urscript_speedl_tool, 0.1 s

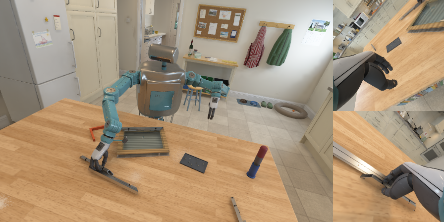R -270 716 639, -1 100 -1, -56 -1 -83, 12, tips 15 34 123, 25 58 126, 7 64 123. L 369 589 1045, 1 100 0, 18 0 98, 30, tips 16 -24 124, 24 -69 125, 7 -70 125. Base. Camera 1501, 5 48 87, 99 -10 0

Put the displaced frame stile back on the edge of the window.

speedl(in_tool([0.000, 0.000, 0.000, 0.00, 0.00, 0.00]), a=5) # right
rq_move(255) # right
set_thumb([0.004, 0.017, -0.008]) # right
set_index([0.000, 0.000, 0.000]) # right
set_middle([0.000, 0.000, 0.000]) # right
speedl(in_tool([0.000, 0.000, 0.000, 0.00, 0.00, 0.00]), a=5) # left
rq_move(175) # left
set_thumb([0.000, 0.000, 0.000]) # left
set_index([0.000, 0.000, 0.000]) # left
set_middle([0.000, 0.000, 0.000]) # left
set_base([0.000, 0.000, 0.00])
